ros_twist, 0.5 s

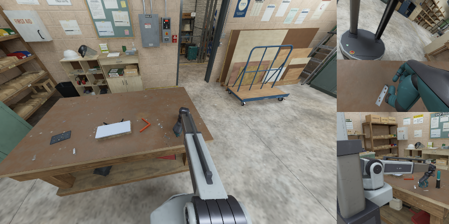R 637 -58 31, 13 -11 -99, -71 69 -17, 0, tips 18 34 104, 19 61 104, 6 36 86, -9 31 78, -18 32 70. Base. Camera 36 156 872, 73 -13 -67, -18 -98 0

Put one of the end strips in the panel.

twist: {linear: {x: -0.001, y: -0.001, z: -0.015}, angular: {x: 0.00, y: 0.00, z: 0.00}}
gripper: {position: 0.000}
thumb: {thumb_x: 0.000, thumb_y: 0.000, thumb_z: 0.000}
index: {index_x: 0.000, index_y: 0.000, index_z: 0.000}
middle: {middle_x: 0.000, middle_y: 0.000, middle_z: 0.000}
ring: {ring_x: 0.000, ring_y: 0.000, ring_z: 0.000}
little: {little_x: 0.000, little_y: 0.000, little_z: 0.000}
cmd_vel: {linear: {x: 0.000, y: 0.000}, angular: {z: 0.000}}
